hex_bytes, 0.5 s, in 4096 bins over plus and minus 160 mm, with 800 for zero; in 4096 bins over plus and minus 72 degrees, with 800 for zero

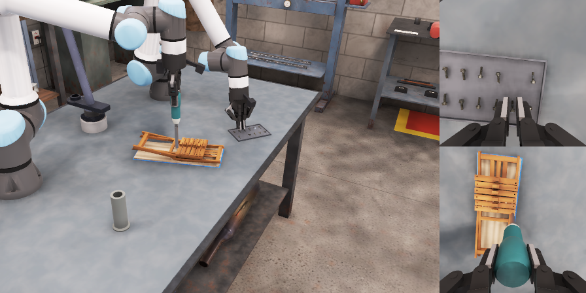R -127 525 1201, 1 100 0, -2 0 -100, 34. L 107 729 1427, 10 98 -17, -86 0 -51, 8. Camera 772, 2 51 86, 100 -3 0

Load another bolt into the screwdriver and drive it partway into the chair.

7FF801800800800800FFF7F87F8864800800800E4F
